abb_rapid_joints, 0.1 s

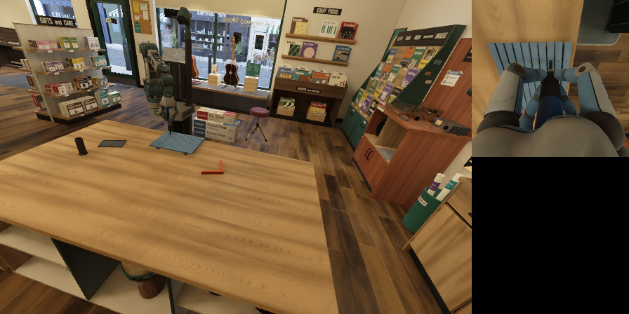R joints -3 -52 -8 136 0 52 -81, 365 210 158, 0 -1 -100, -72 70 -1, 25, tips 0 -23 155, 23 0 155, 0 22 156, -21 0 156. Torso joints 554. Base. Camera 1580 959 695, -84 -16 -51, -24 96 10
MoveAbsJ [-3.2,-52.4,-7.7,136.3,0.4,51.9,-80.8], vmax, fine, tool0;
g_MoveTo 25.3;
Set_thumb [0.0,-22.5,155.5];
Set_index [22.7,0.0,155.1];
Set_middle [0.0,21.8,156.0];
Set_ring [-21.2,0.0,155.9];
Set_torso [553.6];
Set_base [0.0,0.0,0.0];

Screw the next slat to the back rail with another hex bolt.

MoveAbsJ [-3.2,-52.4,-7.4,136.6,0.4,51.2,-80.8], vmax, fine, tool0;
g_MoveTo 10.5;
Set_thumb [-1.0,-7.5,148.5];
Set_index [-3.3,-1.0,140.1];
Set_middle [-7.0,-1.2,143.0];
Set_ring [6.8,-1.0,138.9];
